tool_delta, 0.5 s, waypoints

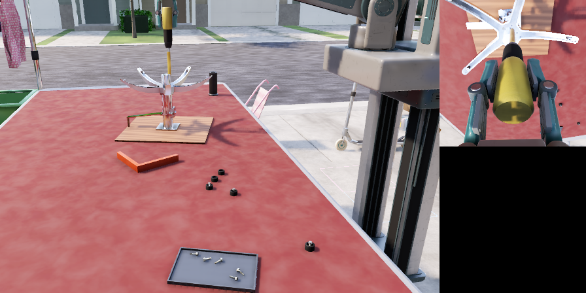R -174 90 1374, 0 100 0, 99 0 -10, 34. Base. Camera 456, 0 36 93, 100 0 0

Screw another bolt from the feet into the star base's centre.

R499499530500500500486
